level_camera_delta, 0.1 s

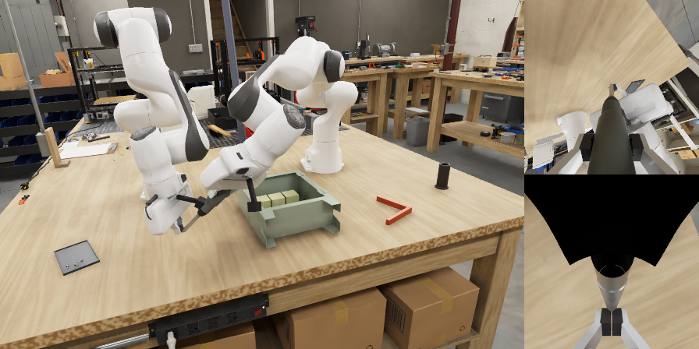R -259 487 846, 19 98 -4, -22 0 -98, 1. L -128 371 816, -68 71 16, -55 -36 -75, 37. Camera 582, -2 37 93, 100 5 0

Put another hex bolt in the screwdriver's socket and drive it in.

R501500500500500500509 L499499500500500501490
